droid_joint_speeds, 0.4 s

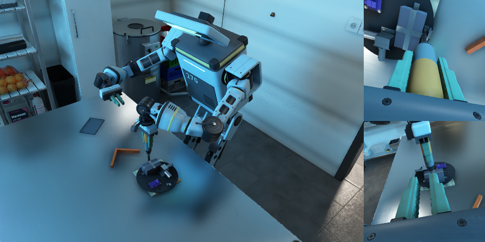R joints 63 40 -36 88 125 -68 110, 527 -137 256, 0 98 -19, 100 0 0, 15. L joints 89 23 -66 88 67 -105 -122, 533 122 166, 1 4 -100, 1 -100 -4, 34. Torso joints 447. Base. Camera 1127 1029 1113, -53 -60 -60, -77 64 5

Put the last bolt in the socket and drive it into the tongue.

[0.00, 0.00, 0.00, 0.00, 0.00, 0.00, 0.00, 0.86, 0.00, 0.00, 0.00, 0.00, 0.00, 0.00, 0.00, 1.00, 0.000, 0.000, 0.000, 0.000]
